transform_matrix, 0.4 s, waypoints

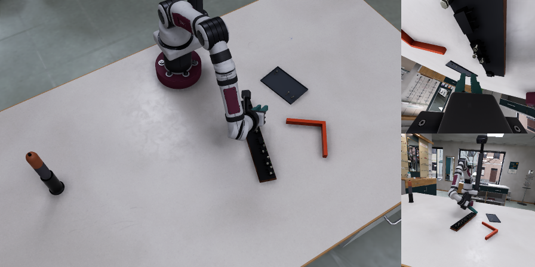R 330 142 62, -40 70 -59, -72 -64 -27, 12. Camera 888 -409 1184, -44 25 -86, 50 86 -1
matrix: 0.567 -0.722 -0.396 0.330 -0.320 -0.636 0.702 0.142 -0.759 -0.271 -0.592 0.062; gripper: 0.012

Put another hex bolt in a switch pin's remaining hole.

matrix: 0.745 -0.370 -0.555 0.317 -0.067 -0.869 0.490 0.171 -0.664 -0.328 -0.672 0.065
